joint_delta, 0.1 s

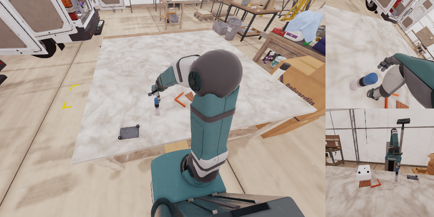R joints -12 15 120 11 -3, 545 114 219, -6 -5 -100, 97 24 -7, 70, tips 15 4 124, 24 89 126, 6 89 125. Torso joints 619. Base. Camera 13 161 801, 59 -10 -80, -17 -99 0

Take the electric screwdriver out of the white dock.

R499540508458490501t500500500i500500500m500500500 B500500500
